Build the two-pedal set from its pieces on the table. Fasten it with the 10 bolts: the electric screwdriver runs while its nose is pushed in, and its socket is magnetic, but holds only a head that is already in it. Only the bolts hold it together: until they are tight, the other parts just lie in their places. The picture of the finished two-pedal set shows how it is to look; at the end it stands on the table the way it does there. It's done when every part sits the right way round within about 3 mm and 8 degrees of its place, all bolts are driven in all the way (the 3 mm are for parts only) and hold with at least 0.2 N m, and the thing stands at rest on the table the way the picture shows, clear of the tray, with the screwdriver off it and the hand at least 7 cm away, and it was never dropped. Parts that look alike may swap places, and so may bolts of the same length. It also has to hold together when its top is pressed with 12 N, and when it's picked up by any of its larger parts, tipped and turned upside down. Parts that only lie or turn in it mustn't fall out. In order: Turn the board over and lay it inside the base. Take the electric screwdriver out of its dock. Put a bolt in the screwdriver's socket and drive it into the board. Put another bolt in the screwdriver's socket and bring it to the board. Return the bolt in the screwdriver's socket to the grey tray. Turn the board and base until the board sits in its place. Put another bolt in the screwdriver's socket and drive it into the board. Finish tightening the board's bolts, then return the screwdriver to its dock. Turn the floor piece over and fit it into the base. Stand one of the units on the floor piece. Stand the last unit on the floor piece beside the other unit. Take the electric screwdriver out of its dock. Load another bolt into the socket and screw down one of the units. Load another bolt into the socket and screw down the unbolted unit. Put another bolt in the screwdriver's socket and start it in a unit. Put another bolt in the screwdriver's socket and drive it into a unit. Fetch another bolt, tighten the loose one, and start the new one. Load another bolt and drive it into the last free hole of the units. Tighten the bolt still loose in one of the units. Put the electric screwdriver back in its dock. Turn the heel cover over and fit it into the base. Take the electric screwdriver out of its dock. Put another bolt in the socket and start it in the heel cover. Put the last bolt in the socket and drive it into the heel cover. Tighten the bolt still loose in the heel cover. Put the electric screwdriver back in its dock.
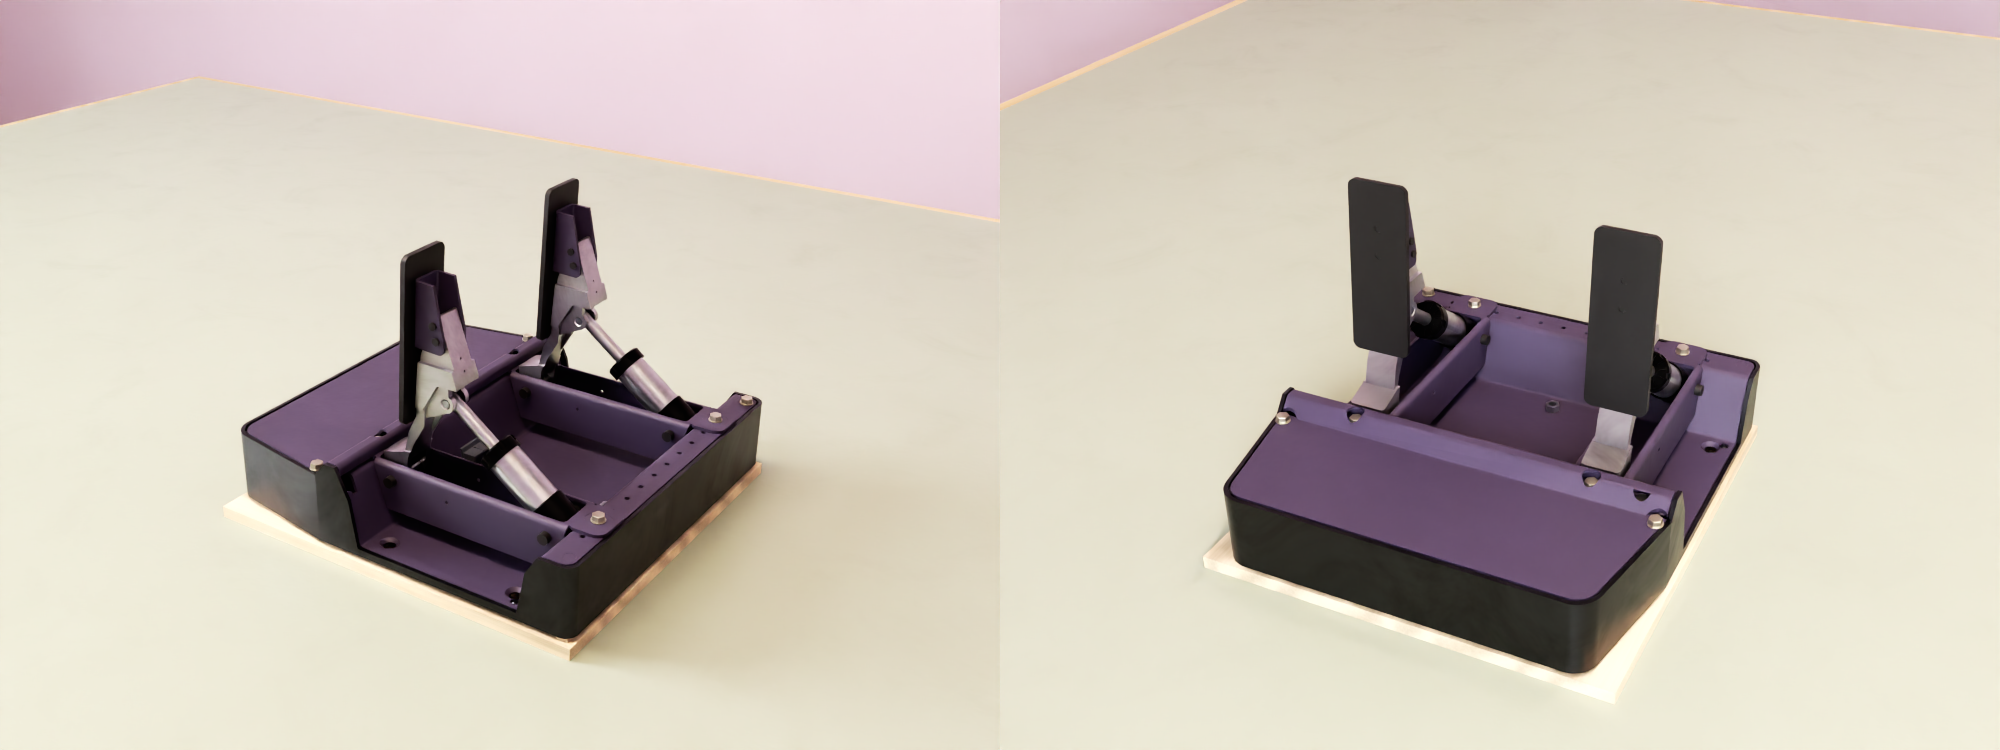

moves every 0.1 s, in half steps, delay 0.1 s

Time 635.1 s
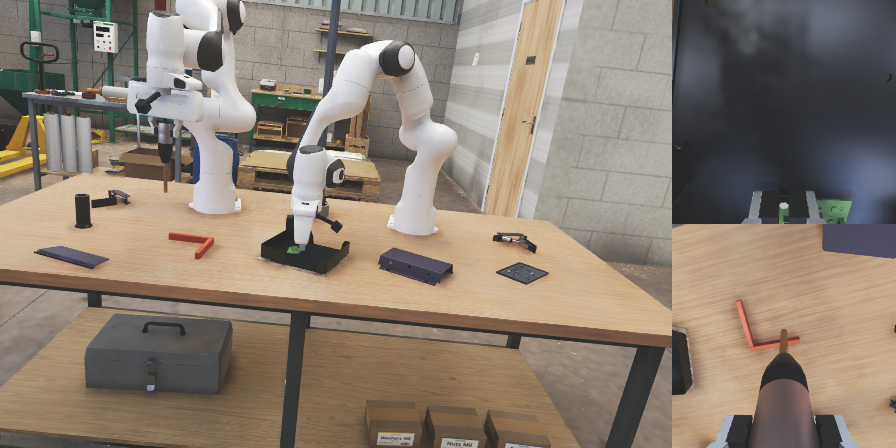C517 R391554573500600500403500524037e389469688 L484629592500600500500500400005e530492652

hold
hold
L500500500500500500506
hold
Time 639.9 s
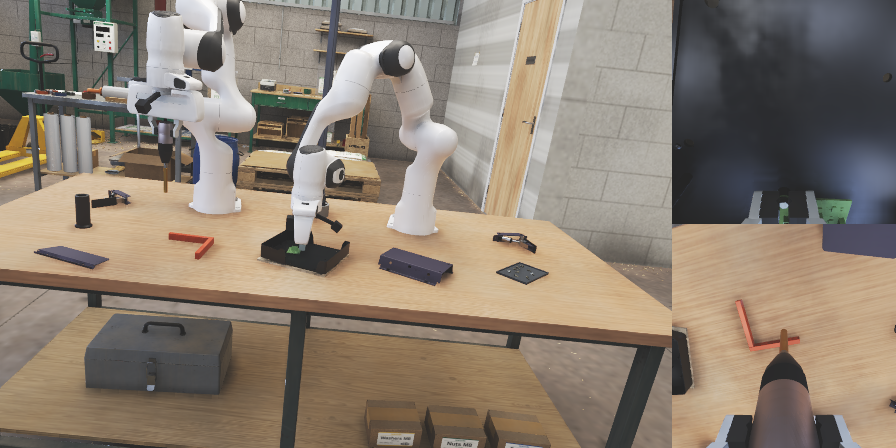C517 R391554573500600500403500524037e389469688 L484629592500600500500500400005e530492652

hold
hold
hold
hold
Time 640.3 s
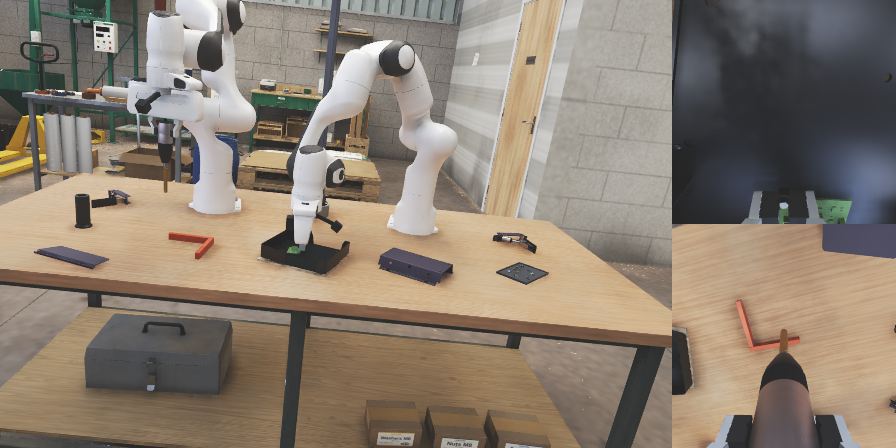C517 R391554573500600500403500524037e389469688 L484629592500600500500500400005e530492652

hold
hold
hold
hold
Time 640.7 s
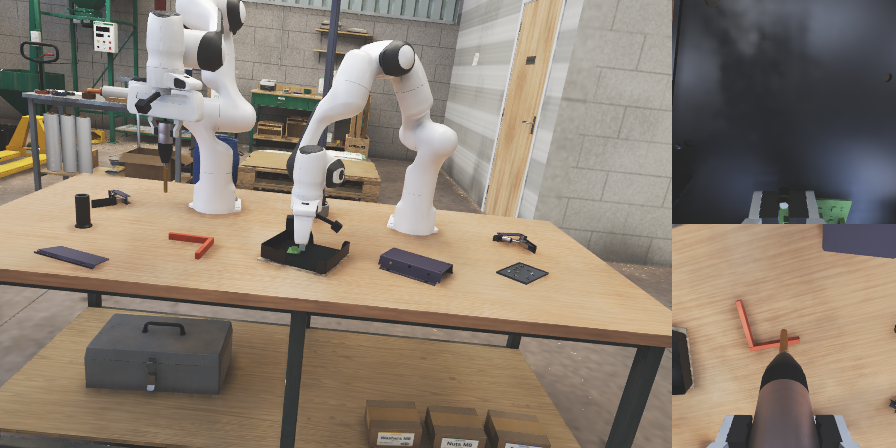C517 R391554573500600500403500524037e389469688 L484629592500600500500500400005e530492652

hold
hold
hold
hold
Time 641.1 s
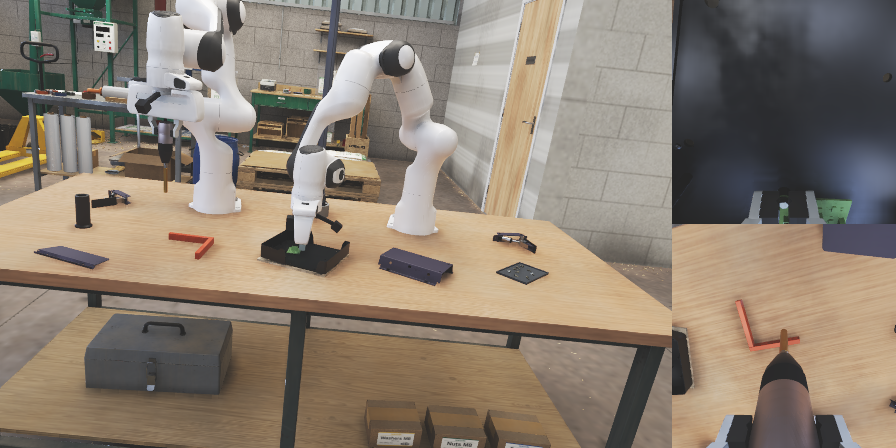C517 R391554573500600500403500524037e389469688 L484629592500600500500500400005e530492652

hold
hold
hold
hold
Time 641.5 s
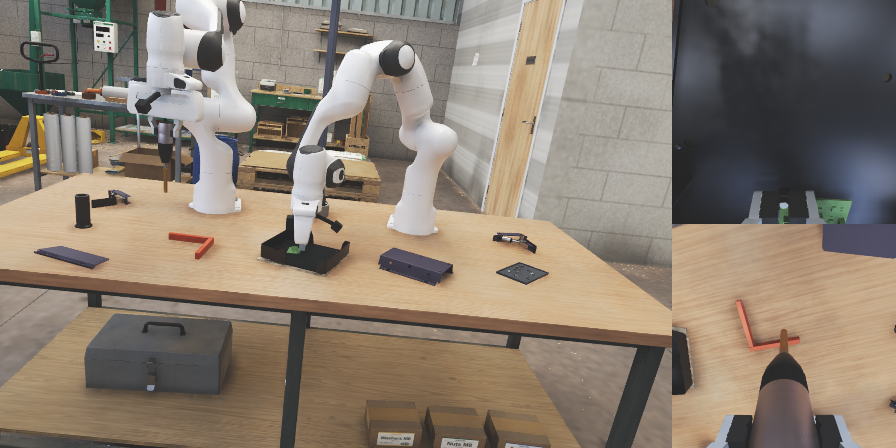C517 R391554573500600500403500524037e389469688 L484629592500600500500500400005e530492652

hold
hold
hold
hold
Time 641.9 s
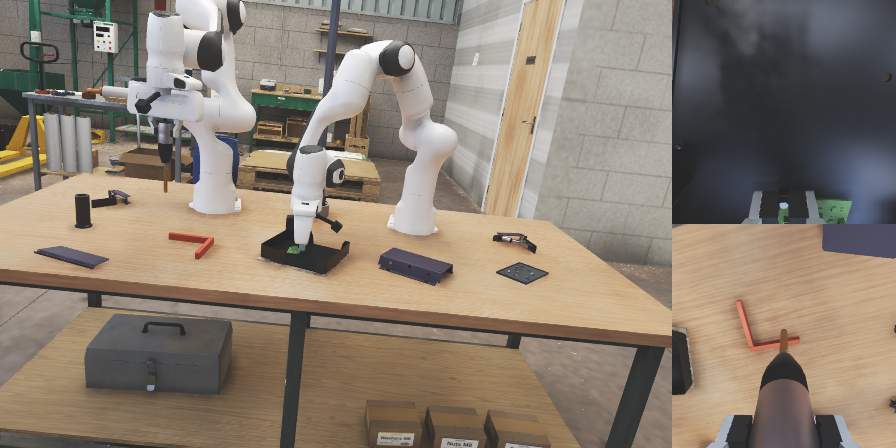C517 R391554573500600500403500524037e389469688 L484629592500600500500500400005e530492652

hold
hold
hold
hold
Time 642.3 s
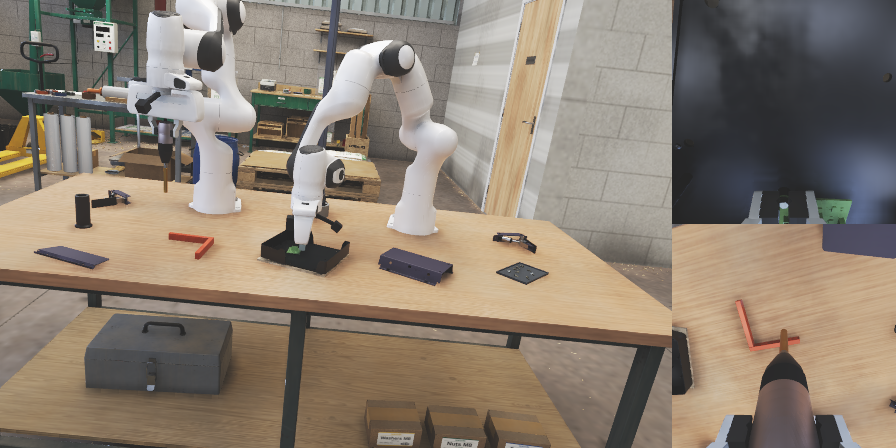C517 R391554573500600500403500524037e389469688 L484629592500600500500500400005e530492652

hold
hold
hold
hold
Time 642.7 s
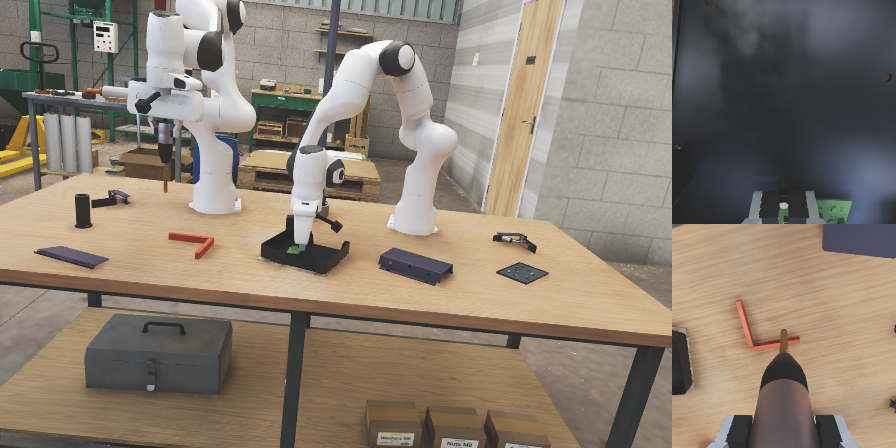C517 R391554573500600500403500524037e389469688 L484629592500600500500500400005e530492652

hold
hold
hold
hold
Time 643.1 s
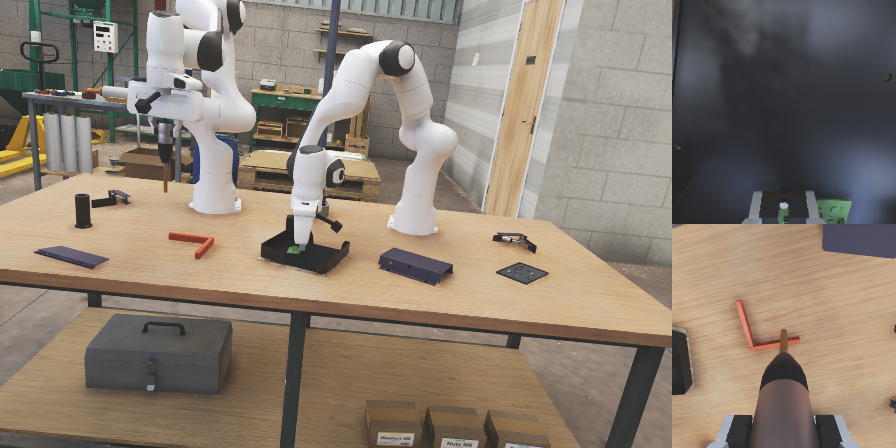C517 R391554573500600500403500524037e389469688 L484629592500600500500500400005e530492652

L500500500500498500500
L500500500500496500500
L500500500500490500500
L500500500500484500500
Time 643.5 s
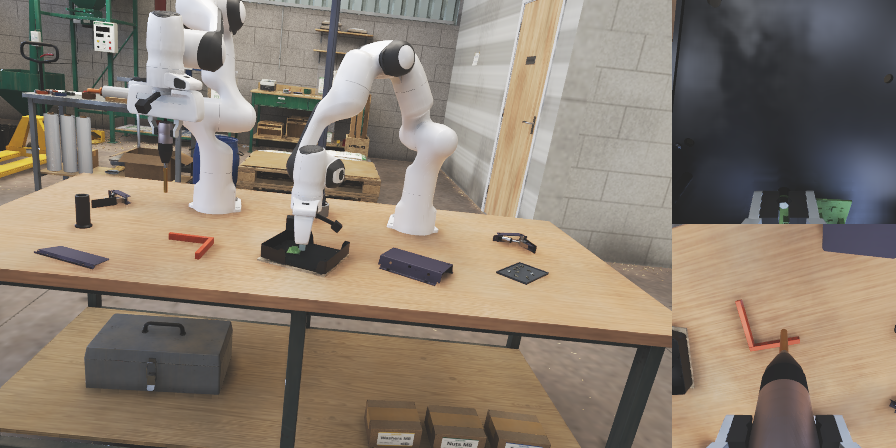C517 R391554573500600500403500524037e389469688 L484629592500600500501500400005e529492652

L500502500500480500500
L500502500500478500500
L500500500500474500506
L500500500500474500500
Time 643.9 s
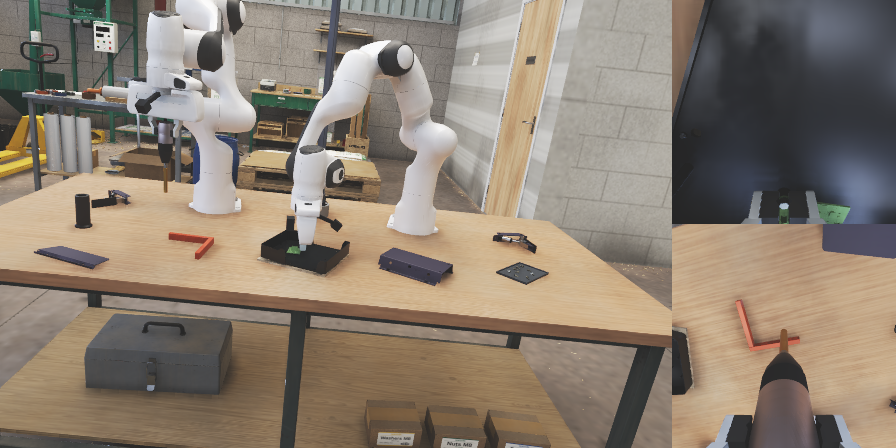C517 R391554573500600500403500524037e389469688 L484629592500600500515500401006e529492653

L500500500500474500500
L500500500500474500500
L500500500500474500500
L501500502500474500500
